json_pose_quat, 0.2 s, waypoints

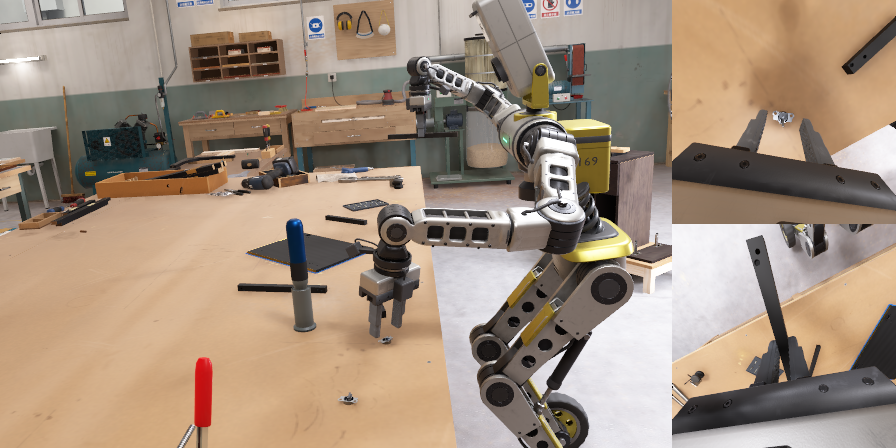R 320 -384 284, 0 -1 -100, 22 97 -1, 14. L 410 528 36, 14 -13 -98, -69 -72 0, 46. Base. Camera 333 1563 521, 14 -96 -26, -99 -13 -8
{"right": {"position": [0.320, -0.384, 0.284], "rotation": [0.001, -0.112, -0.994, 0.003], "gripper": 0.014}, "left": {"position": [0.410, 0.528, 0.036], "rotation": [0.035, 0.924, -0.369, 0.092], "gripper": 0.046}, "base": [0.000, 0.000, 0.000]}

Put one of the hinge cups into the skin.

{"right": {"position": [0.319, -0.385, 0.283], "rotation": [0.000, -0.114, -0.993, 0.003], "gripper": 0.000}, "left": {"position": [0.411, 0.529, 0.018], "rotation": [0.040, 0.934, -0.340, 0.104]}}
